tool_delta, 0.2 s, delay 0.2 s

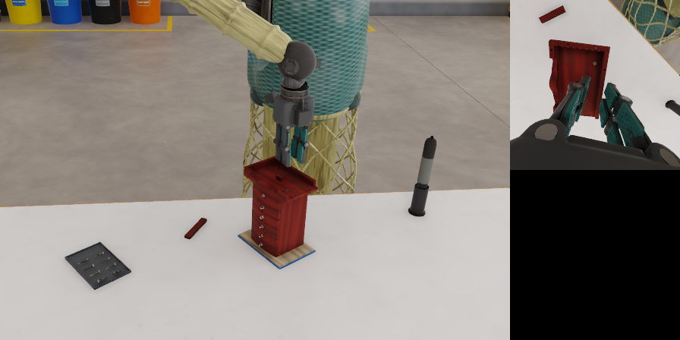R 103 607 1176, 0 100 0, 88 0 47, 28. Base. Camera 854, 1 49 87, 100 -3 0

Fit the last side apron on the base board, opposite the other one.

R502479496501501535499 B500500500
